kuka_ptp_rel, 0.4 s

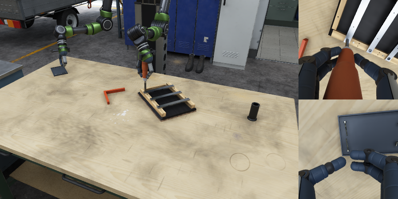R joints 30 9 87 41 -83 95, 537 -400 53, 13 -5 -99, -62 -79 -4, 6, tips 0 -12 130, 12 11 131, -12 11 131. L joints -1 25 83 -36 -90 -117, 641 277 159, 1 -1 -100, 38 92 -1, 19, tips 0 16 144, 12 -21 146, -12 -19 146. Torso joints 658. Base. Camera 1759 776 764, -78 -33 -53, -39 92 0

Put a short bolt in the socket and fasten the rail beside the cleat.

L: PTP_REL {A1 -0.09, A2 -0.16, A3 -0.49, A4 -0.03, A5 0.47, A6 0.45}
L: GRIP(4.1)
